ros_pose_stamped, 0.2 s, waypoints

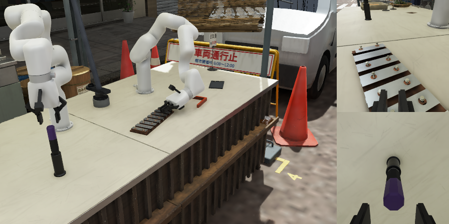R 435 -587 257, 0 0 -100, -68 -73 0, 54. L 438 88 52, -25 -93 -28, -97 26 0, 13. Camera 1492 -1143 757, -58 70 -41, 78 63 -3
right_pose: {position: {x: 0.4351, y: -0.5870, z: 0.2571}, orientation: {x: -0.931, y: 0.365, z: 0.001, w: 0.002}}
right_gripper: {position: 0.0536}
left_pose: {position: {x: 0.4383, y: 0.0883, z: 0.0518}, orientation: {x: 0.487, y: -0.633, z: 0.366, w: 0.477}}
left_gripper: {position: 0.0132}

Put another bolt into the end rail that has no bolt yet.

right_pose: {position: {x: 0.4351, y: -0.5871, z: 0.2572}, orientation: {x: -0.931, y: 0.365, z: 0.001, w: 0.002}}
left_pose: {position: {x: 0.4378, y: 0.1025, z: 0.0716}, orientation: {x: 0.503, y: -0.632, z: 0.348, w: 0.477}}
left_gripper: {position: 0.0138}
